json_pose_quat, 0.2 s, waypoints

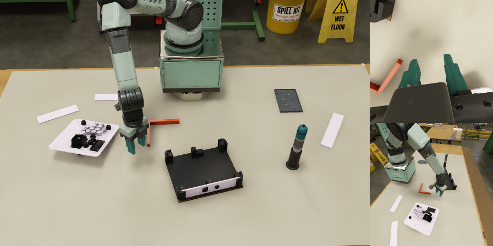R 432 -209 91, 0 0 -100, 76 -65 0, 41. Camera 1419 -57 1168, -71 2 -70, 2 100 0
{"arm": {"position": [0.432, -0.209, 0.091], "rotation": [0.001, 0.907, 0.421, 0.000], "gripper": 0.041}}

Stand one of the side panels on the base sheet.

{"arm": {"position": [0.394, -0.250, 0.094], "rotation": [-0.001, 0.952, 0.307, -0.004], "gripper": 0.046}}
